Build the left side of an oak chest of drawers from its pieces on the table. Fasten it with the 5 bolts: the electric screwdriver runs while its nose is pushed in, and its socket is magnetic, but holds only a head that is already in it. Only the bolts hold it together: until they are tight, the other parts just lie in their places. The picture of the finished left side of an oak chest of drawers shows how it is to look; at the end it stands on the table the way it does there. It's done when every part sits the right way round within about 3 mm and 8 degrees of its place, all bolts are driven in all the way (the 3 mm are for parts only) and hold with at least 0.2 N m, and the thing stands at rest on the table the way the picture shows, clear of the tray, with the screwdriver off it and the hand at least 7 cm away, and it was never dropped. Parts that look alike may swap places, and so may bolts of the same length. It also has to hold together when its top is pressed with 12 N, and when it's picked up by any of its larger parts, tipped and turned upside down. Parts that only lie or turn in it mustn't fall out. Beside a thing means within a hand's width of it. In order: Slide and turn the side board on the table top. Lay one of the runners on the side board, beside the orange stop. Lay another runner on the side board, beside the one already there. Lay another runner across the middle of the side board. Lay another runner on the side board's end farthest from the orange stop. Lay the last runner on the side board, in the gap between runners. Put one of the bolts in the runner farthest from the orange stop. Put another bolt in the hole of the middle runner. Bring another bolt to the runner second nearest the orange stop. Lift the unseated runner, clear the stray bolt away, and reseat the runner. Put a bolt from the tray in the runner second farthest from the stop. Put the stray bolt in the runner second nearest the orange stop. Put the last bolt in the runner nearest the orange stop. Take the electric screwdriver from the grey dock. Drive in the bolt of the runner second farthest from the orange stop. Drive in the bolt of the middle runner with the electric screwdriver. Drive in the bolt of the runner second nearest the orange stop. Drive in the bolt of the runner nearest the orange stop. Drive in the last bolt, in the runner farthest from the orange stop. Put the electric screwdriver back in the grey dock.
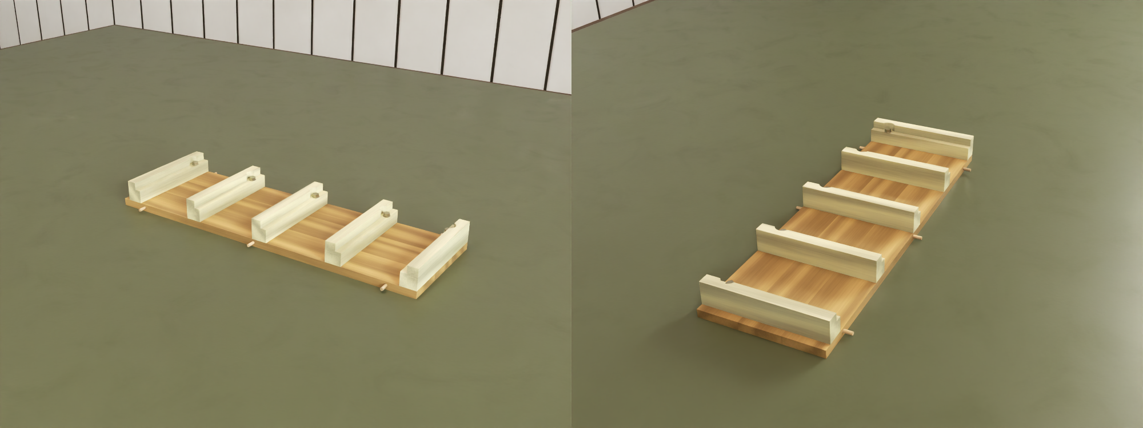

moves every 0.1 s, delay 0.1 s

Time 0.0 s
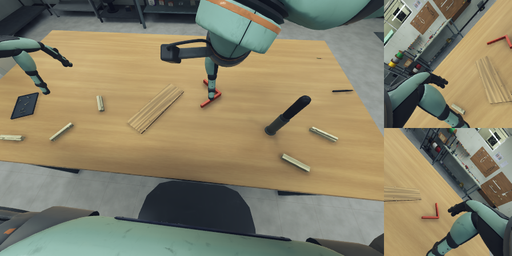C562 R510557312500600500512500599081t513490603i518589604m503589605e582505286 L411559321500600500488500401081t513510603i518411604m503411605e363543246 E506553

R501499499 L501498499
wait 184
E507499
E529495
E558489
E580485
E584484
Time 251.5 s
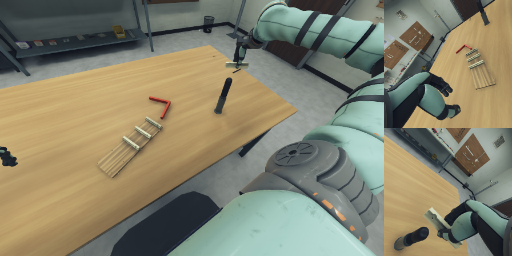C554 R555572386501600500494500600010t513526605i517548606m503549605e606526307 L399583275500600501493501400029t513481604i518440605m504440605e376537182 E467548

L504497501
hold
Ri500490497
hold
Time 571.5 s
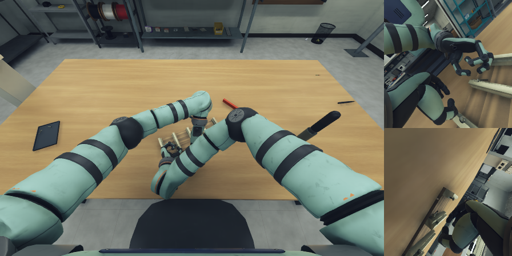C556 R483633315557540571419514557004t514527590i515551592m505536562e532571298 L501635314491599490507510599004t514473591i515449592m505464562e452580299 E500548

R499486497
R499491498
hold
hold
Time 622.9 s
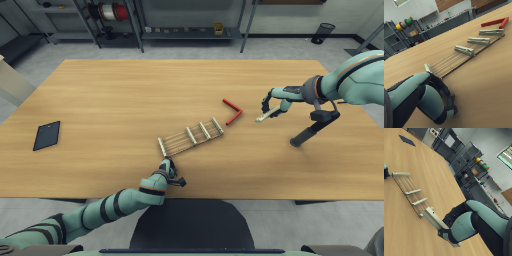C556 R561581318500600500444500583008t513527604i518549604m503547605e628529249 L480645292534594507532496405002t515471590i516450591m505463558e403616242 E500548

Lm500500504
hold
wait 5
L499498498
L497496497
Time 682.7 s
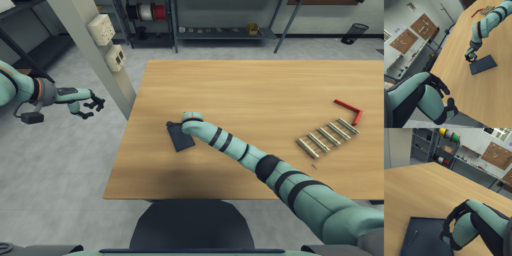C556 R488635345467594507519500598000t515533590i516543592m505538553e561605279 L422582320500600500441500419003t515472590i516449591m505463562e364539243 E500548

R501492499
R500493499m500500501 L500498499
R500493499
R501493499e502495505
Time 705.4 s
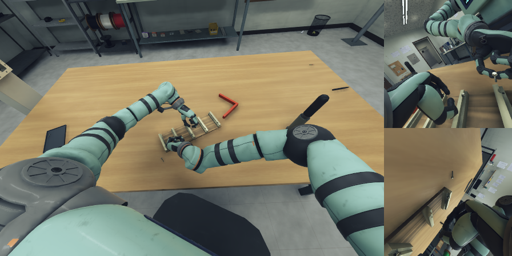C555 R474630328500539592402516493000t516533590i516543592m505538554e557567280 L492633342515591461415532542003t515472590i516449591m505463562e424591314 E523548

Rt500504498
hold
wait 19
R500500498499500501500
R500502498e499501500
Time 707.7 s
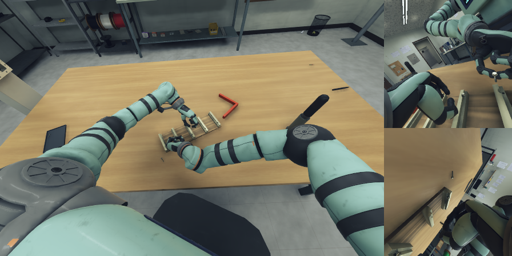C555 R474630328500539592401516493000t516533590i516543592m505538554e557567280 L492633342515591461415532542003t515472590i516449591m505463562e424591314 E523548

R500504499499500501500
R500506499499501502500
R500506498499501503500
R500506498499500502500
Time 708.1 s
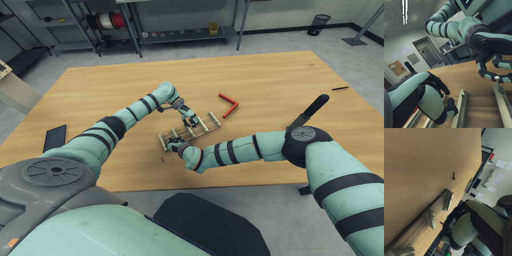C555 R474633328500541591401514494000t516533590i516543592m505538554e557569280 L492633342515591461415532542003t515472590i516449591m505463562e424591314 E523548

R500505498499500501500
R499504498
R500502498
R501501499
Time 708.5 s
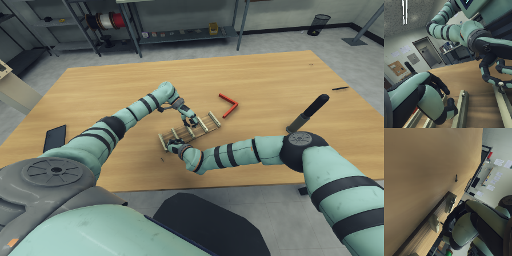C555 R473636328499542591401511494000t516533590i516543592m505538554e557572279 L492633342515591461415532542003t515472590i516449591m505463562e424591314 E523548

hold
hold
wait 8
Rt500503499
R500499499
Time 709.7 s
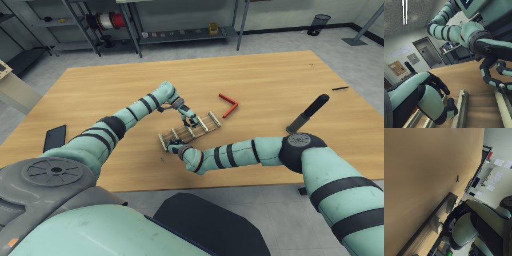C555 R474636328499542591401511494000t516533590i516543592m505538554e557573278 L492633342515591461415532542003t515472590i516449591m505463562e424591314 E523548

R501500499m500500501
R501500499t500502499i500497498
Rm500499502
R500499499
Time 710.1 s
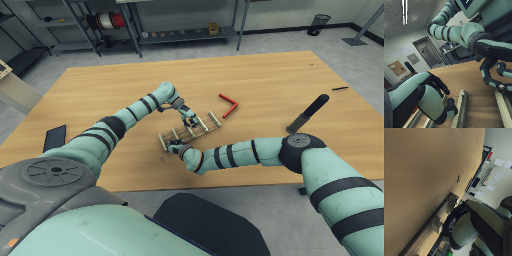C555 R474637328499542591401511494000t515533590i516543592m505538555e557573278 L492633342515591461415532542003t515472590i516449591m505463562e424591314 E523548

hold
R500498499m500500501
hold
hold
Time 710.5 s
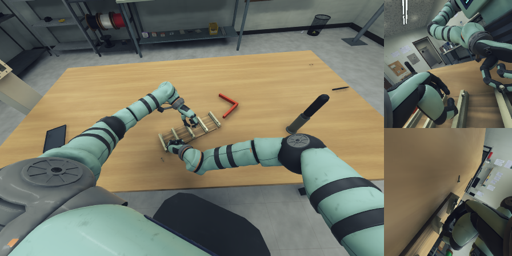C555 R474637328499542591401511494000t515533590i516543592m505537556e556573278 L492633342515591461415532542003t515472590i516449591m505463562e424591314 E523548

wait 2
Rm500500501
Rt500501499i500499499
Rt500501500i500499500m500500499
Rt500499500i500501500m500500499
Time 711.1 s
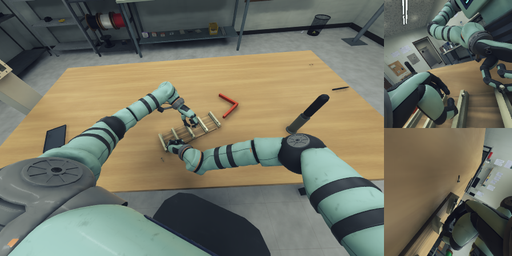C555 R474637328499542591401511494000t515533590i516543592m505537557e556573278 L492633342515591461415532542003t515472590i516449591m505463562e424591314 E523548

Rt500498500i500502500
Rt500497500i500503500
Rt500498500i499504500m500500502
Rt499500500m500500504
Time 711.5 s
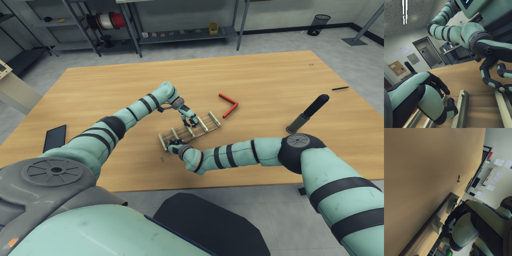C555 R474637328499542591401511494000t515531590i516545592m505537556e556573278 L492633342515591461415532542003t515472590i516449591m505463562e424591314 E523548

Rm500500505
Rt500501500i500501500
R501498498
R502498498
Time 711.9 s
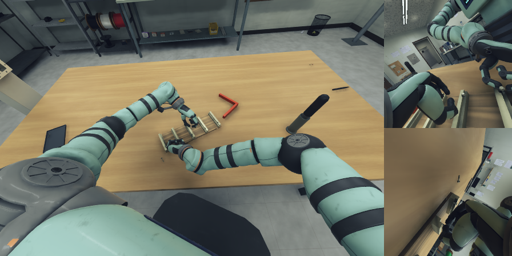C555 R474637328499542591401511494000t515531590i515548592m505536561e556573278 L492633342515591461415532542003t515472590i516449591m505463562e424591314 E523548

R503498497
Rm500500501
hold
Rt500496500i500504500
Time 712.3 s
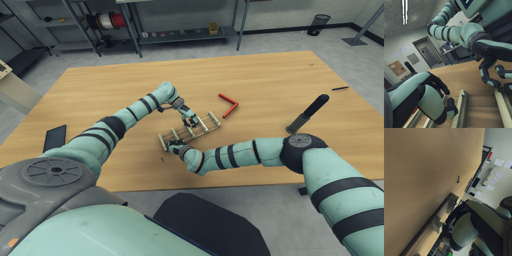C555 R474637328499542591401511494000t515531591i515548592m505536562e557573278 L492633342515591461415532542003t515472590i516449591m505463562e424591314 E523548

R500498500
R499495499
R500491496
R501487494e502489504
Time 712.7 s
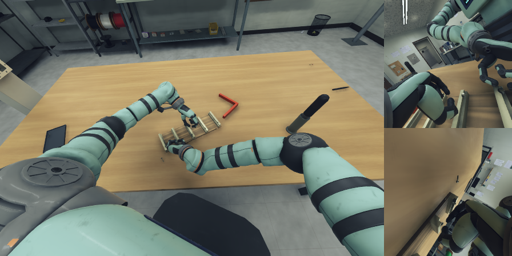C555 R474636328499542591401511494004t515528591i515551592m505536562e557573278 L492633342515591461415532542003t515472590i516449591m505463562e424591314 E523548

R501482494
R501482496
R501486497
R501491497
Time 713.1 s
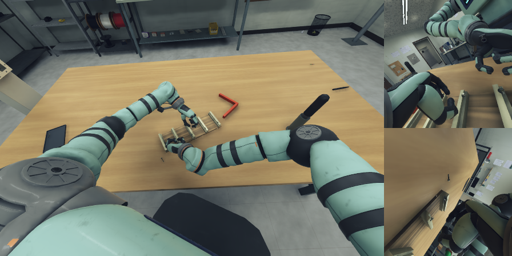C555 R474629326499542591401511494004t515527591i515552592m505536562e559567280 L492633342515591461415532542003t515472590i516449591m505463562e424591314 E523548

R501495498
hold
hold
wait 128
B499498505
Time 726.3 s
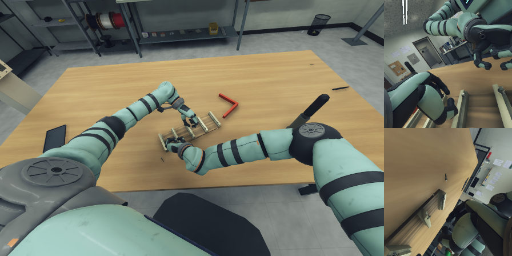C555 R474628325499542591401511494004t515527591i515552592m505536562e559566280 L492633342515591461415532542003t515472590i516449591m505463562e424591314 E523548

B497495517
B495491532
B494487546
B492483557
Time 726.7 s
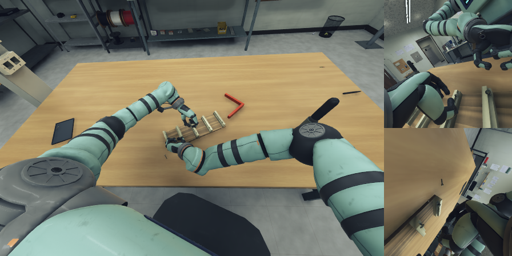C555 R475628325499542591401511494004t515527591i515552592m505536562e560566279 L492633342515591461415532542003t515472590i516449591m505463562e425591315 E523548

L501498498 B491481564
B490479568
B490479568
B491481564
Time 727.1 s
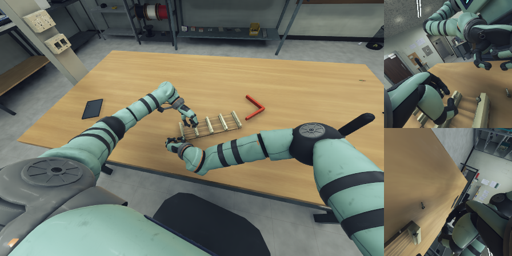C555 R475628325499542591401511494004t515527591i515552592m505536562e561566280 L492633342515591461415532542003t515472590i516449591m505463562e426591317 E523548

B492483558
B493486548
B495490534
B497494519
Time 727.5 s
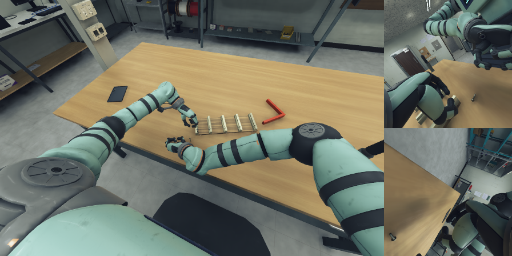C555 R474628326499542591401511494004t515527591i515552592m505536562e560566281 L492633342515591461415532542003t515472590i516449591m505463562e425591316 E523548

R500499500
hold
hold
hold
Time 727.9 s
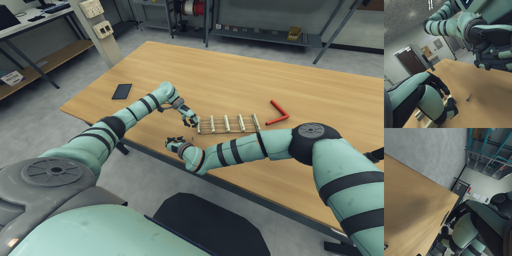C555 R474628326499542591401511494004t515527591i515552592m505536562e559566280 L492633342515591461415532542003t515472590i516449591m505463562e424591314 E523548

hold
hold
hold
hold
hold
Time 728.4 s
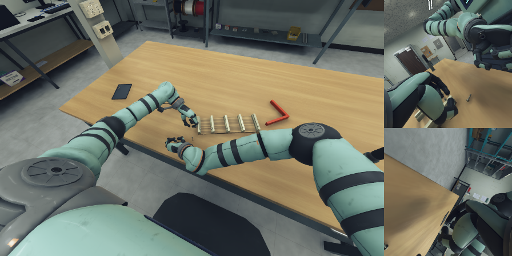C555 R474628326499542591401511494004t515527591i515552592m505536562e559566280 L492633342515591461415532542003t515472590i516449591m505463562e424591314 E523548

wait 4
L500498498500499501500
L501498498500497502500
L501497497500494504500
L501497496500491506500
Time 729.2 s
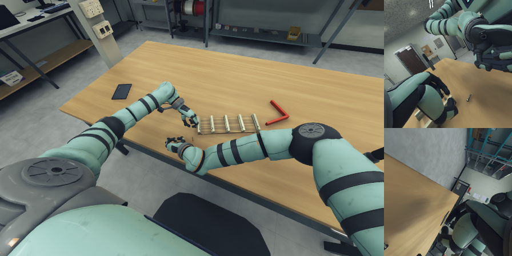C555 R474628326499542591401511494004t515527591i515552592m505536562e559566280 L492633342515591461414531540003t515472590i516449591m505463562e423591314 E523548

L501497495500488507500
L502497495500486508500
L501497494500485508500
L500497494500485508500
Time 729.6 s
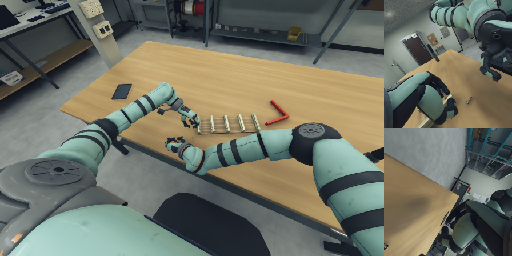C555 R474628326499542591401511494004t515527591i515552592m505536562e559566280 L493632341511592464405521524003t515472590i516449591m505463562e417590312 E523548

L499497494499486508500
L499497494499486508500
L498499494500486508500
L498502495500488507500
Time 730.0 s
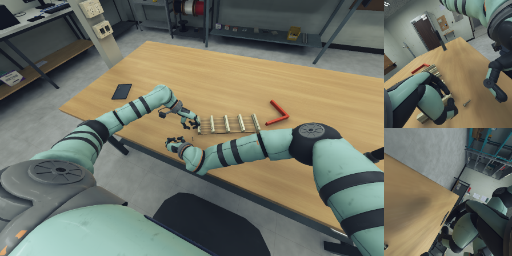C555 R474628326499542591401511494004t515527591i515552592m505536562e559566280 L492632339507593465400509502003t515472590i516449591m505463562e411589309 E523548

L499505497500491505500
L500507498500494503500
L500508498500497502500
L500506498
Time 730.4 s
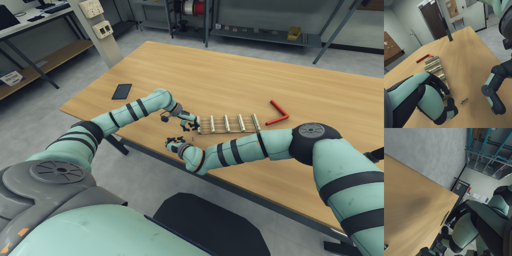C555 R474628326499542591401511494004t515527591i515552592m505536562e559566281 L491635338505594466401500487003t515472590i516449591m505463562e408588308 E523548

L501502498
L501500499
hold
L500498499
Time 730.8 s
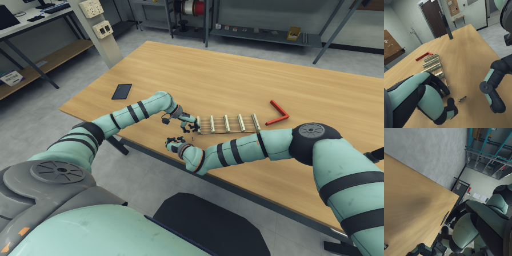C555 R474628326499542591401511494004t515527591i515552592m505536562e559566280 L491637337504594466401500486003t515472590i516449591m505463562e408589308 E523548

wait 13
L501498497
L502498495500499500500
L502498492500497500500
L503499489500496500500
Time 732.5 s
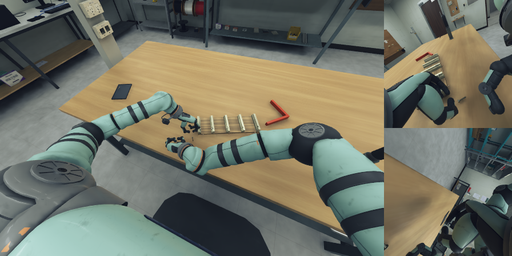C555 R474628326499542591401511494004t515527591i515552592m505536562e559566280 L492637336505594466401500485003t515472590i516449591m505463562e407589307 E523548

L503502488500496500500
L502507491500497500500
L502511495
L502513498
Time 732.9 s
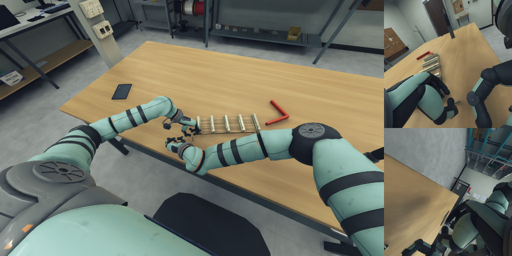C555 R474628326499542591401511494004t515527591i515552592m505536562e559566281 L492639333507594467402500480003t515472590i516449591m505463562e406591305 E523548

L501511499
L500509499
L500506498
L500502499
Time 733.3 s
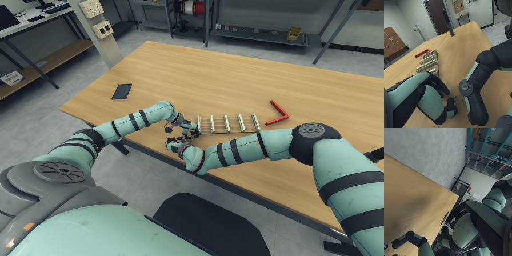C555 R474628326499542591401511494004t515527591i515552592m505536562e559566281 L493644332507594467402500480003t515472590i516449591m505463562e407593304 E523548

L500500499
L500499499
hold
hold
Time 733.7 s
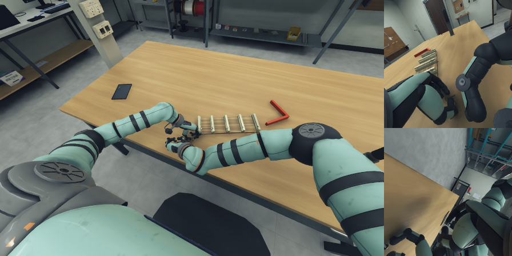C555 R474628326499542591401511494004t515527591i515552592m505536562e559566281 L493645332507594467402500480003t515472590i516449591m505463562e407594303 E523548

hold
hold
L500499499
hold
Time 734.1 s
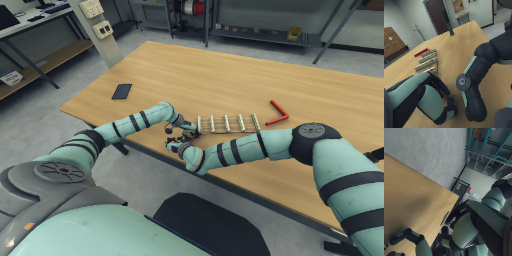C555 R474628326499542591401511494004t515527591i515552592m505536562e559566281 L493645332507594467402500480003t515472590i516449591m505463562e407594303 E523548

L501500498
L501500498
L500501499
hold
